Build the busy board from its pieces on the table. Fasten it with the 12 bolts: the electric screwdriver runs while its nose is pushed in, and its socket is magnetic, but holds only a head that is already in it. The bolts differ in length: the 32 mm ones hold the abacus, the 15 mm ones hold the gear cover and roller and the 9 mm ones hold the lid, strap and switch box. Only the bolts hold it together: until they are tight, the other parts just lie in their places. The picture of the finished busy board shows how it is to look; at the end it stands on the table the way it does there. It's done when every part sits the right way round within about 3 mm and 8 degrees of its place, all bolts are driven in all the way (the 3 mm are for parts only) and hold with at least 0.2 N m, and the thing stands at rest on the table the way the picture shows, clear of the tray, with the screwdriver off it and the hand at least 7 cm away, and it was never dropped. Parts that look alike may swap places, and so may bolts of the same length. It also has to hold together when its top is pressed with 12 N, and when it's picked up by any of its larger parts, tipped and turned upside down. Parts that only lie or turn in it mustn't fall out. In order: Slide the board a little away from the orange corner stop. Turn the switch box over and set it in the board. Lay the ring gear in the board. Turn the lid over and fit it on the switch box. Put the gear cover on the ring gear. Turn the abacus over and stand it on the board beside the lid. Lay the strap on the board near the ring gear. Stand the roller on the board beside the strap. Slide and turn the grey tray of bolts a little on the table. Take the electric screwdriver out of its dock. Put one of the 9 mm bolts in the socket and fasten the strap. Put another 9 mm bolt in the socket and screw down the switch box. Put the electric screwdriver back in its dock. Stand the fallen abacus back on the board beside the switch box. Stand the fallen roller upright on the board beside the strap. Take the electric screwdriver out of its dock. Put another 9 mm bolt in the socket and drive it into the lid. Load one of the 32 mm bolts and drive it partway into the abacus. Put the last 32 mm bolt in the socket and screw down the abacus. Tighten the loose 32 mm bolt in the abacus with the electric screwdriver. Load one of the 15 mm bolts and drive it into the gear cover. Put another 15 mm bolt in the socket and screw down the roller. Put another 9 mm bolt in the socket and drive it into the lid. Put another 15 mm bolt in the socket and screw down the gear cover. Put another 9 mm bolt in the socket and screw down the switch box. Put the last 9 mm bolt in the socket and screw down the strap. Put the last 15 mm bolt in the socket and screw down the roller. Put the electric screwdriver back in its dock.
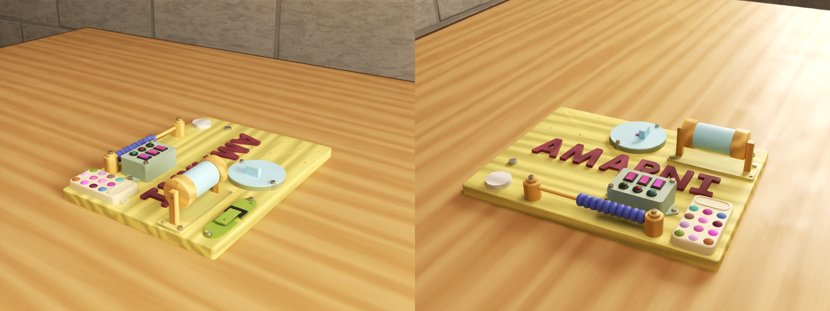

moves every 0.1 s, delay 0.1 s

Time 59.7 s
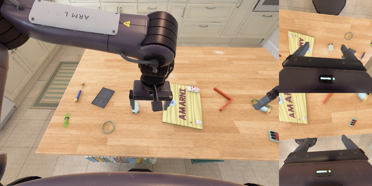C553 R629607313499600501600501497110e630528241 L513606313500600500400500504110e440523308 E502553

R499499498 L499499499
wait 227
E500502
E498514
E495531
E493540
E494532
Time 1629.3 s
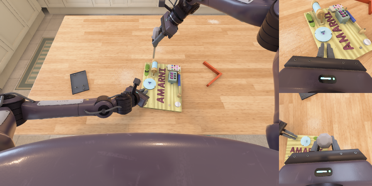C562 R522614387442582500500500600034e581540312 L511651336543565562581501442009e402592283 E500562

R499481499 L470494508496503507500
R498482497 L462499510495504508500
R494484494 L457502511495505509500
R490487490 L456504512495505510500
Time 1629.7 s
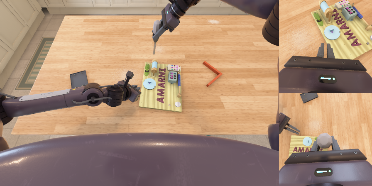C562 R521606387442582500500500600034e581536311 L499649339539572557579506438009e395585280 E500562

R486491486 L456504511494506510500
R483493484 L456503511494506509500
R480495483 L456503512494505509500
R478495482 L456503512494505509500
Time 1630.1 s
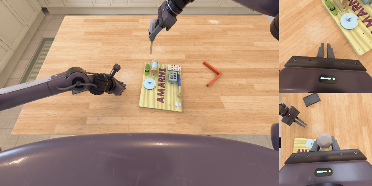C562 R515602383443582500500500600034e583535310 L479651345533582547572511431009e389577277 E500562

R478494481 L456503512494506509500
R479494481 L456503511494506508500
R479494481 L456503511494506508500
R479494482e496498501 L456503510493506508500e500489507
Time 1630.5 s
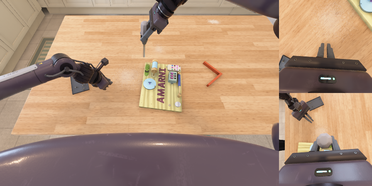C562 R506600375443582500500500600034e585535310 L460652350525589537564513424009e386572276 E500562

R479495482 L456502511493507508500
R479495483 L455502511493507508500
R481495484 L456502510493506508500
R484496486 L457501510493506508500
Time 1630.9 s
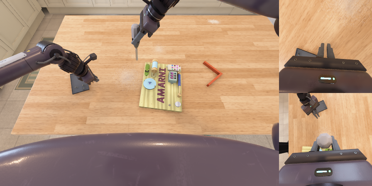C562 R496599368443582500500500600034e585534310 L440654356518595525554512417009e386567278 E500562

R489496489 L457500509493507508500
R494496493 L458499509493507507500
R499498496 L457499509493507507500
L457500510493507507500
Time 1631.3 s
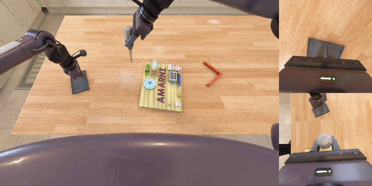C562 R490598364443582500500500600034e584535310 L421654360509599513544508411009e389565283 E500562

L461501510493506506500
L466502509494505505500e523495526
R501498498 L476502506496504504500
L485499503498502503500
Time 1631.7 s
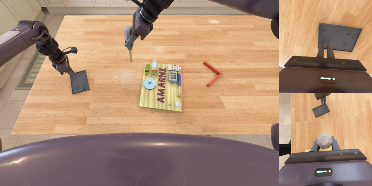C562 R490597364443582500500500600034e584535310 L403655364502600502535501406009e396562292 E500562

L493499500
hold
hold
hold
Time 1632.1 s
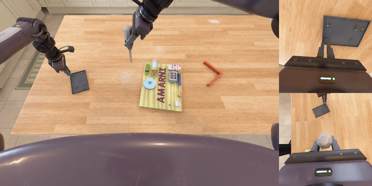C562 R490597363443582500500500600034e584534310 L399655366500600500533500406009e399562295 E500562

hold
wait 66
L502499498501500499500e504498504
L502500498501500497500
L503501498503500494500
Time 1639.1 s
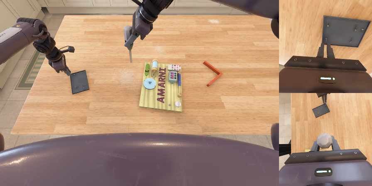C562 R490598363443582500500500600034e584535310 L399656366500600500533500406009e398562295 E500562

L505503497504500490500e494501495
L505503497504500488500
L505503497505501487500
L504503497504500489500
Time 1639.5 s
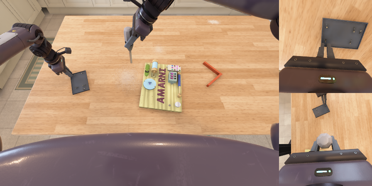C562 R490598363443582500500500600034e584535310 L401658366513599505533500406009e395562292 E500562

L504502498503500493500
L503503498
L502502498501500499500
L502501499
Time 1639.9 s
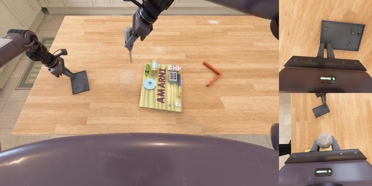C562 R490598363443582500500500600034e584535310 L402660365525597509533500406009e393564289 E500562

L501501498
L501500499
L500499500
L500499501
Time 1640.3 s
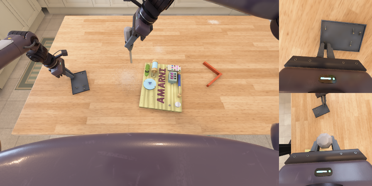C562 R490598363443582500500500600034e584535310 L402661365525596510533501406009e393565289 E500562

L500499500
L501499499499500502500
L501500500498500507500
L501500500497500510500
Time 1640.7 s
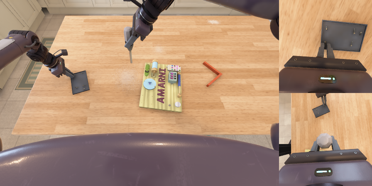C562 R490598363443582500500500600034e584535310 L401661366524597509533500406009e395565291 E500562

L501501500496500512500
L501501500496500512500
L502501500496500512500
L501501500497500510503
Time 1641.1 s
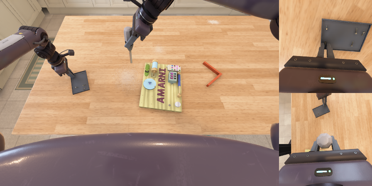C562 R490598364443582500500500600034e584535310 L401662366508600503533500406008e399564295 E500562

L502501500499500505503
R501498499 L501500499500500501503
L502500499501500500503
L501500500501500500497
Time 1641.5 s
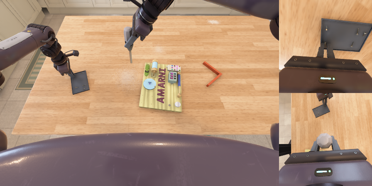C562 R490598364442582500500500600034e584535310 L401662366499600499533499406010e401563298 E500562

hold
hold
hold
hold
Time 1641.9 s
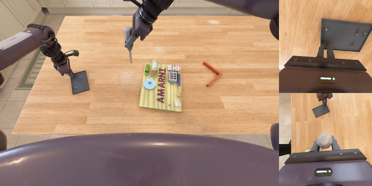C562 R490598364443582500500500600034e584535310 L401662366499600500533500406004e401563297 E500562

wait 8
L502500498
hold
L503500498
L503500499
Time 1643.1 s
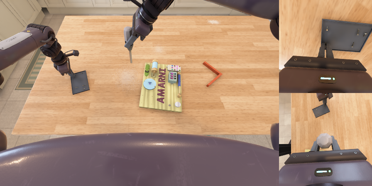C562 R490598364443582500500500600034e584535310 L401662366499600500533500406005e401563297 E500562

L504500499
L503500499500500500495
hold
hold
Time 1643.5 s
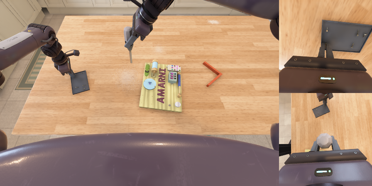C562 R490598364443582500500500600034e584535310 L402662367499600500533500406004e402563297 E500562

hold
hold
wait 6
L502498498
L502494498
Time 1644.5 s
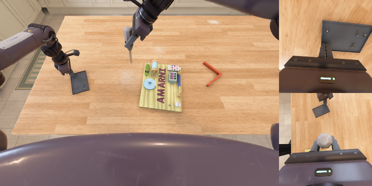C562 R490598364443582500500500600034e584535310 L402662367499600500533500406002e402563297 E500562

L501489499
L504486498502499499500e496491499
L511484497504498497500
L520485497508496494500
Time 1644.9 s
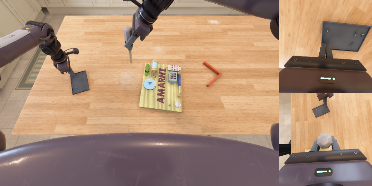C562 R490598363443582500500500600034e584535310 L403659367499600501534501406002e400561296 E500562

L532487497513493491500
L542490497517491488500
L549492498519490486500
L552494498520490484500
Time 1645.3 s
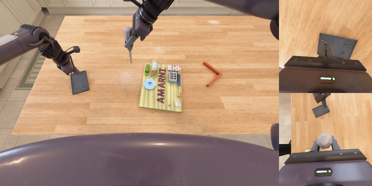C562 R490598363443582500500500600034e584535310 L416653366511598519543513411002e388560284 E500562

L553496498520490483500
L553496498520490482500
L553494498520491481500
L552492496519492480500
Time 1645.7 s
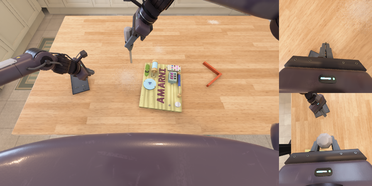C562 R490598364443582500500500600034e584535310 L438651366528583549561524424002e382565272 E500562

L551491496518492480500
L551492496518493479500
L551492495518494479500
L550492495518495479500e519537510
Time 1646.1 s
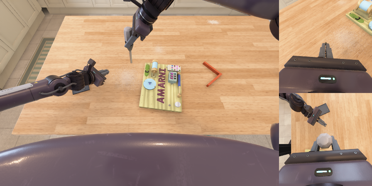C562 R490598364443582500500500600034e584535310 L460648365542556572576522439002e382573268 E500562

L550492495518496478500
L547493494517496479500
L542493493515497481500
L534493493512498485500
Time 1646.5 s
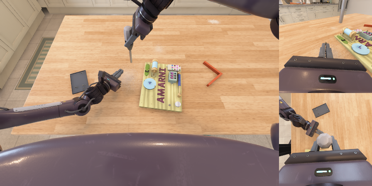C562 R490598364443582500500500600034e584535310 L481643363549521585585509448002e392589272 E500562

L525494494509499490500
L514497497505500494500
L506499498
hold
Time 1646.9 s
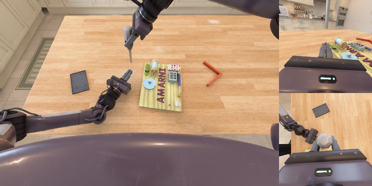C562 R490598364442582500500500600034e583535310 L491641361549501587587501451002e402600273 E500562

hold
hold
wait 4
L501499500500500500509
L501499501
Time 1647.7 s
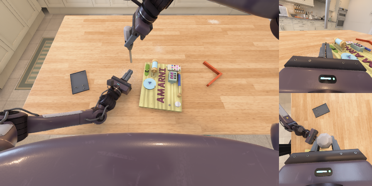C562 R490598364442582500500500600034e583535310 L492641361549501587587501450002e402600273 E500562

L502500503
L502500504501500500500
L502500505501500500509
L502500506500500500509
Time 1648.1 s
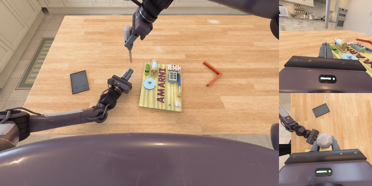C562 R490598364443582500500500600034e583535310 L492641363550500587587501450002e403601273 E500562

L502499505
L501499503
L501500501500500500509
hold
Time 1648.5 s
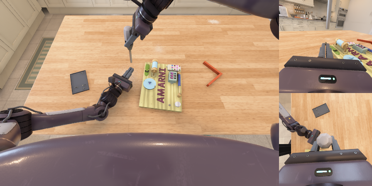C562 R490598364442582500500500600034e583535310 L493641365550500587587501450003e404601274 E500562

hold
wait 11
R501501498
R501504499
R501508499
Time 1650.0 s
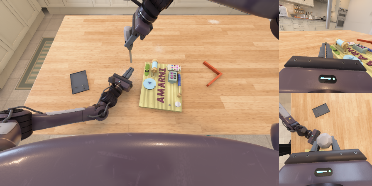C562 R490598364442582500500500600034e583535310 L493642365550500587587501450003e405601274 E500562

R502511499
R502512498
R502510498
R501507498
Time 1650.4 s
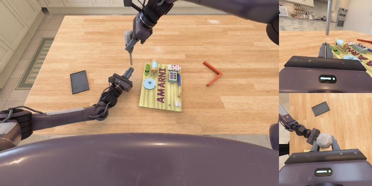C562 R490603364442582500500500600034e584537311 L493642365550500587587501450003e405601274 E500562

R501503499
R500501499
hold
hold
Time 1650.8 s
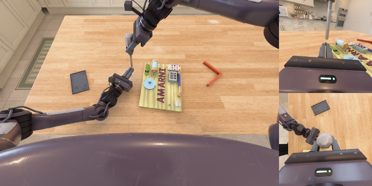C562 R490606364442582500500500600034e584539311 L493642365550500587587501450003e404601274 E500562

hold
hold
hold
hold
R501498499
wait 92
R500500498
R499503497
R499504496
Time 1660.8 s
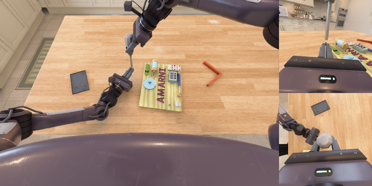C562 R490606364442582500500500600034e584539311 L493642365550500587587501450003e404601274 E500562

R500502497
R501501498
R501501498
R502502499
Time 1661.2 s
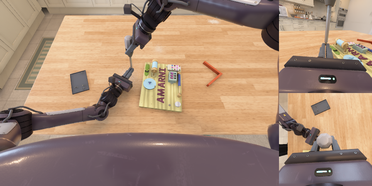C562 R490608363442582500500500600034e584540311 L493642365550500587587501450003e405601274 E500562

R502502499
L500498499
R501500498 L500498499501500500500
R501498498 L500497499501500500509
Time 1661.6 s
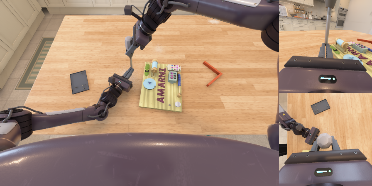C562 R490609363442582500500500600034e584541311 L493642365550501587587501450003e404601274 E500562

R501496499499500500500
R501495500
R501496500
R501498500
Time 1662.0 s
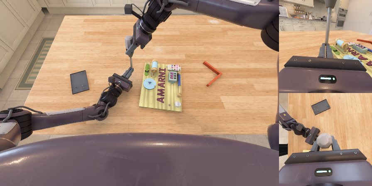C562 R490608363442582499500501600034e584540311 L493641365550500587587501450003e404601274 E500562

R501500499 L501500499
R501502498
R501504498
R501506498e497501501
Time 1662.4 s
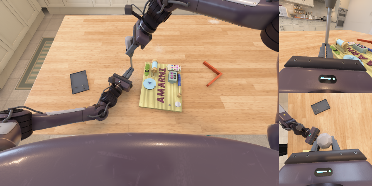C562 R490609363442582499500501600034e584541311 L493642365550500587587501450003e405601274 E500562

R500506499
R500506499
R501506498
R501504498
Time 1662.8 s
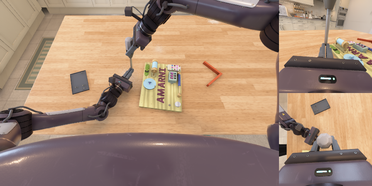C562 R490610364442581499500501600034e583541311 L493643365550502587587501450003e405601274 E500562

R501500498
R501498498
R501498498
R501499498
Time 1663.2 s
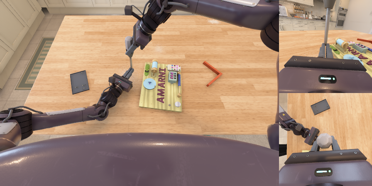C562 R490609364442581499500501600034e583541311 L493642365550501587587501450003e405601274 E500562

R501500498
R501500498
hold
hold
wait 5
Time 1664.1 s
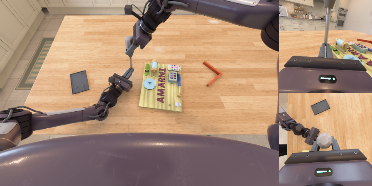C562 R490609364442581499500501600034e583540311 L493642365550500587587501450003e405601274 E500562

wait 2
R501499498
R501498498
R501497498
R501496498
R501495498
R500494499
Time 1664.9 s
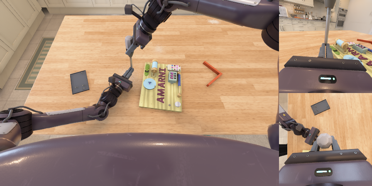C562 R490608364442582499500501600034e584540311 L493641365550500587587501450003e404601274 E500562

R500493499
R500494498
R500495498
R501496499
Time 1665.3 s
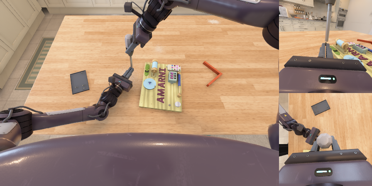C562 R490607363442582499500501600034e583539311 L493641365550500587587501450003e405601274 E500562

hold
hold
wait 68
R500499498
R500501498
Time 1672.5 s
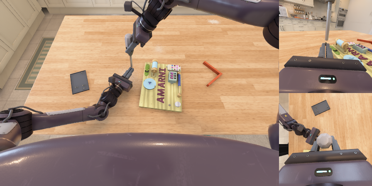C562 R490606364442582499500501600034e583539311 L493642365550500587587501450003e405601274 E500562

R500503499
R500502499
R501501499
R501502498
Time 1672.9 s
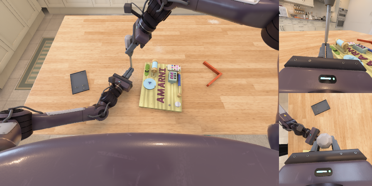C562 R490608364442582499500501600034e583540311 L493642365550500587587501450003e405601274 E500562

R501503499
R501502499
R501502499
hold
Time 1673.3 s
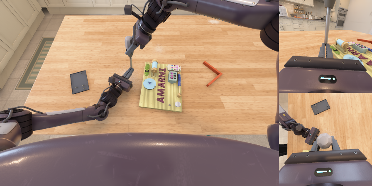C562 R490609364442582499500501600034e583540311 L493642365550500587587501450003e405601274 E500562

R501499499
R501496499
R501495499
R501496499
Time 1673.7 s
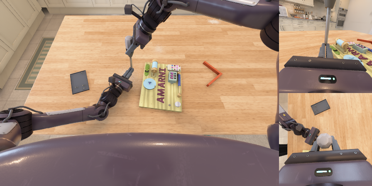C562 R490609364442582499500501600034e583540311 L493641365550500587587501450003e405601274 E500562

R501497500
R501499500
R501502499
R501504498
